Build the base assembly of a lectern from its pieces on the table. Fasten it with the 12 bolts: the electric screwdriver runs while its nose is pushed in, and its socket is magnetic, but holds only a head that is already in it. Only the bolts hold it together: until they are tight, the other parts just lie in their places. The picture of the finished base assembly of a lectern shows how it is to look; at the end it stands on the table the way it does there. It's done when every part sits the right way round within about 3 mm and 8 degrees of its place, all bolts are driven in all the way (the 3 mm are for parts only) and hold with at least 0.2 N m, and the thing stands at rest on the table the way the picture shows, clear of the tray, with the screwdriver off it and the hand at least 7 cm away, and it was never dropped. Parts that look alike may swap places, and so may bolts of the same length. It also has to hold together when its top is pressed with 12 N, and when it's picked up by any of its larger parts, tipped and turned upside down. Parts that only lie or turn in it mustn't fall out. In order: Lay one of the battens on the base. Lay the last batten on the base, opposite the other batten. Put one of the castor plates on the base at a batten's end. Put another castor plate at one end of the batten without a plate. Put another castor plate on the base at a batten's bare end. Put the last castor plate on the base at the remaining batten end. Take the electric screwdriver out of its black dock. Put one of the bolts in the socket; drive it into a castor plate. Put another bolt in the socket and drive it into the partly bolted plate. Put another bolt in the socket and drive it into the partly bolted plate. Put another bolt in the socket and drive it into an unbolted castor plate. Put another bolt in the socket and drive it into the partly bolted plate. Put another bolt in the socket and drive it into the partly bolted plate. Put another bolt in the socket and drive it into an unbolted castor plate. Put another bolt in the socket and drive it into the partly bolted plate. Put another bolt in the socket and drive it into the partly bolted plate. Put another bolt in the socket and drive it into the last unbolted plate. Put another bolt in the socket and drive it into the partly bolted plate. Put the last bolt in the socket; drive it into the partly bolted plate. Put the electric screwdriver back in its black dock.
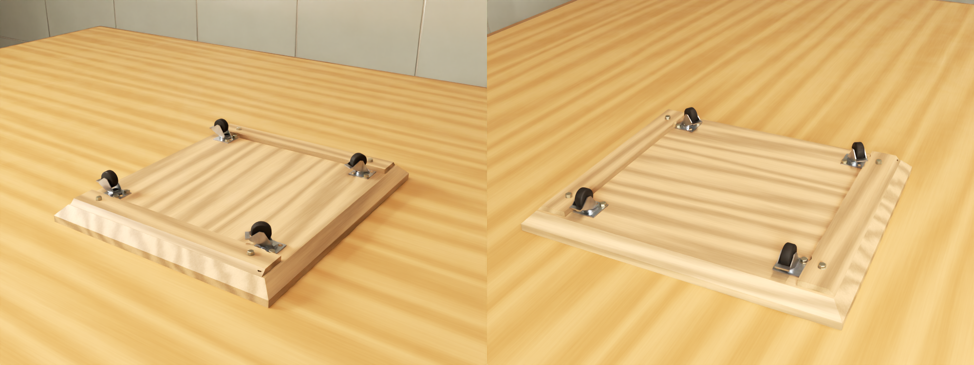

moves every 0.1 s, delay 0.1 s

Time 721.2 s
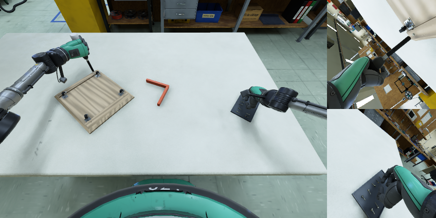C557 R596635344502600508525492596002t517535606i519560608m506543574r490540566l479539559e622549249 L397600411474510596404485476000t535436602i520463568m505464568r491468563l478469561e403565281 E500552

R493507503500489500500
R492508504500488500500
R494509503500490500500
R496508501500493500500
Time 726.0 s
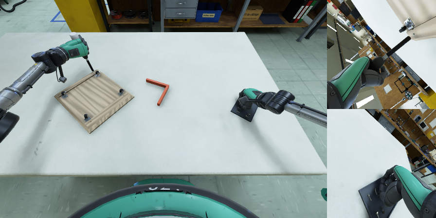C557 R593639346501600508507492599000t518541605i519553607m507545563r490543556l478542551e620556247 L397599411474510596404485476000t535436602i520463568m506464568r491468563l478469561e402565281 E500552

R500498500
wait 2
Rt501505497
hold
Lr500490492
Ll501491488
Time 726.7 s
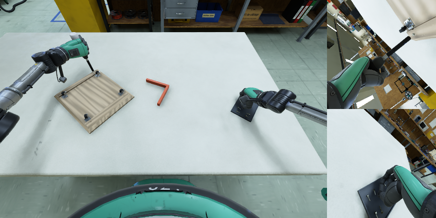C557 R593639346501600508507492599000t518541605i519553607m507545563r490543556l478542551e620556247 L397599411474510596404485476000t535436602i520463568m506464568r491468563l478469561e402565281 E500552

R500499499500503500500
R501499498500508500500
R501499498500514500500 Lr499491491
R502498498500520500500
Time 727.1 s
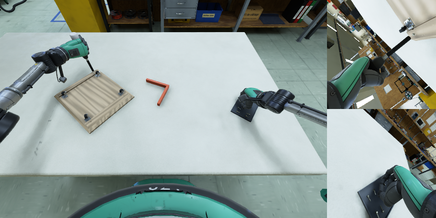C557 R593639346502600507518492598000t518541605i519553607m507545563r490543556l478542551e619557246 L397599411474510596404485476000t535436602i520463568m506464568r491468564l479469561e402565281 E500552

R503498497500524500500
R502498497500526500500
R503498498500526500500 Lr498491491
R502498497500525500500
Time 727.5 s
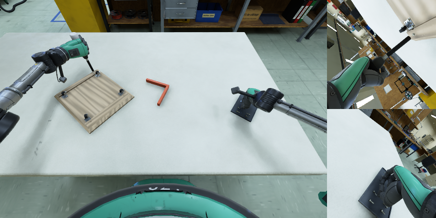C557 R594638345504600507553492584000t518541605i519553607m507545563r490543556l478542551e616563248 L397599411474510596404485476000t535436602i520463568m506464568r491468564l479469561e402565281 E500552

R502498497499525499500 Lm499491492
R502499497499526499500e487514513 Ll500492487
R503499497500526500500
R502498498500525500500
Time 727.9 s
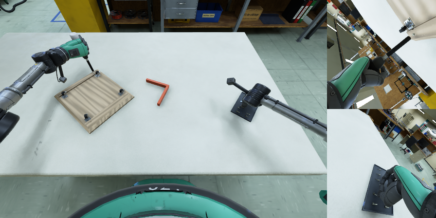C557 R595637343506600505581492558000t518541605i519553607m507545563r490543556l478542551e611569252 L397599411474510596404485476000t535436602i520463568m505464568r491468564l478469561e403565281 E500552

R502498498499525500500
R502498498499526499500
R503499497499526499500
R503499498500525500500
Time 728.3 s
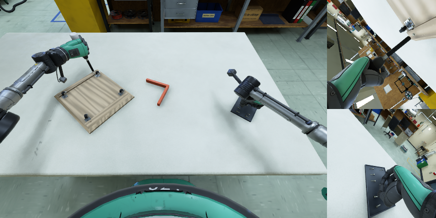C557 R597636342508600502597492524000t518541605i519553607m507545563r490543556l478542551e604575258 L397600411474510596404485476000t535436602i520463568m505464568r491468564l478469561e403565281 E500552

R502499498500525500500
R502500498500525500500 Lr499491491
R502503499499520500500e486503515
R503507500499511500500
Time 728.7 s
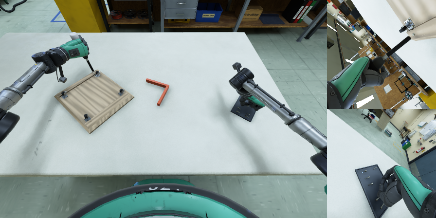C557 R597637342507600499599493489000t518541605i519553607m507545563r490543556l478542551e596578265 L397599411474510596404485476000t535436602i520463568m505464568r491468563l478469561e402565281 E500552

R503507502 Lm500492492
R502506503
R502504503
R502502502
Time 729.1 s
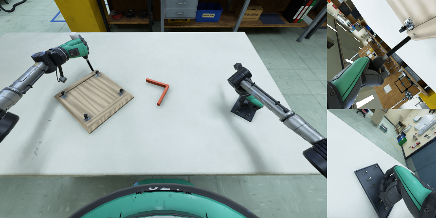C557 R598640343507600498599493486000t518541605i519553607m507545563r490543556l478542551e595578267 L397599411474510596404485476000t535436602i520463568m505464568r491468563l478469561e402565281 E500552

R501501501
R501501500 Li500491489
hold
hold
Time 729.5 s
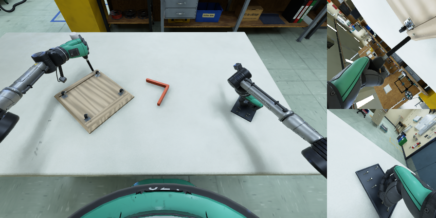C557 R599640343507600499599492486000t518541605i519553607m507545563r490543556l478542551e594578267 L397599411474510596404485476000t535436602i520462568m505464568r491468563l478469561e402565281 E500552

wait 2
Rt501504498i501497498 Lr500491491
Rt500501499i500499499
Rt500499500i500501500 Lm500491492
Rt500498500
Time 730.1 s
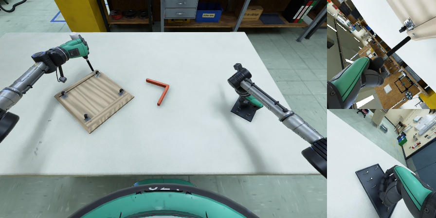C557 R599640343507600499599492486000t518540605i519553607m507545563r490543556l478542551e594578267 L397599411474510596404485476000t535436602i520462568m505464568r491468563l478469561e402565281 E500552

Rt500497500i500502500 Li501492488
Ri499503500m500499503r500498502l500499502
Rt500498501i499503501m500499506r500498504l501498503 Lr499491491
Rt500498501m500498507l501498506
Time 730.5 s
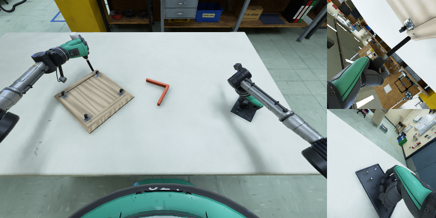C557 R599640343507600499599492486000t518537605i519557607m507544566r490541558l478541553e594578267 L397599411474510596404485476000t535436602i520463568m506464568r491468563l478469561e402565281 E500552

Rt500498501i500502501r500499506l500499504
R500498499m500499504
R500496499t500498500i500502500m500500502r500500504l500500502
R500493499m500501503r500500502 Lr498491492
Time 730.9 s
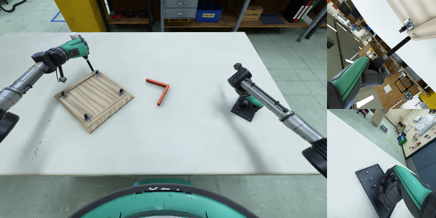C557 R599639343507600499599492486000t518535606i519559608m507542572r490540564l478540557e595578266 L397599411474510596404485476000t535436602i520463568m506464568r491468563l478469561e402565281 E500552

R500490499m500501503r500500502
R500487500l500500501
R500486500l500500501
R499491499r500500501 Lr499491491
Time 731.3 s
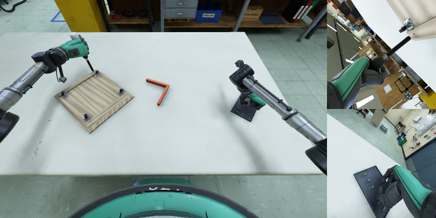C557 R599634343508600499599492486002t518534606i519560608m507543574r490540565l478540559e596577266 L397599411474510596404485476000t535436602i520463568m505464568r490468564l478469561e402565281 E500552

R499497499l501499501
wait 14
Ll500492487
Lm500492492
hold
R501499500500496500500
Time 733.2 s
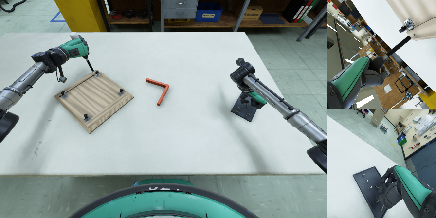C557 R598634343507600499599492486002t518534606i519560608m507543574r490540566l479539560e596577266 L397599411474510596404485476000t535436602i520463568m506464568r491468563l478469561e402565281 E500552

R501499500500490500500
R500500500501483500500
R500500500501477500500 Lr500491491
R501500500500474500500
